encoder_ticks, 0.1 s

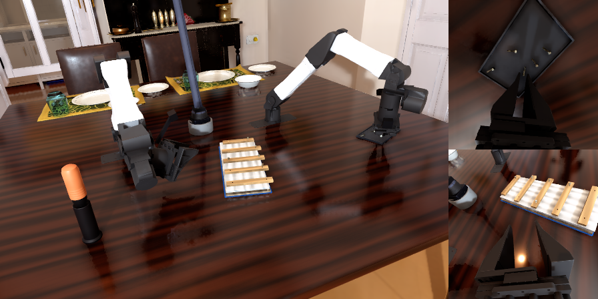R joints 2 28 106 75 35 58, 326 -128 98, -31 81 -50, 94 34 -2, 45. L joints -26 44 70 72 101 -67, 398 550 21, -16 13 -98, 66 75 -1, 13. Camera 1188 -324 542, -84 29 -46, 36 93 -7
2074,2367,3256,2899,2444,2702,45,1747,2548,2839,2862,3198,1284,13

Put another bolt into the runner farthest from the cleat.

2074,2367,3256,2899,2444,2702,45,1747,2549,2839,2859,3199,1289,13
